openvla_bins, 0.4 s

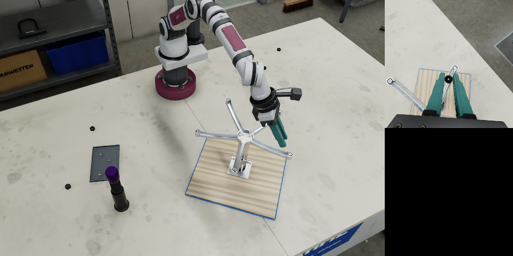R 256 33 1004, 45 68 58, -28 73 -63, 17. Camera 1014, 0 -66 -75

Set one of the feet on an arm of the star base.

133 142 128 127 135 135 0
